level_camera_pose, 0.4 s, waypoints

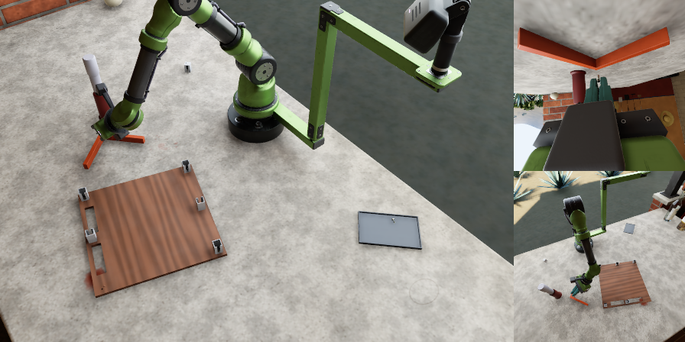R -432 905 993, -54 66 52, -66 5 -75, 6. Camera 970, 0 74 68, 100 0 0
R392726498446566552434505425006

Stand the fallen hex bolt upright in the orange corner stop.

R390726501433534566430502428005
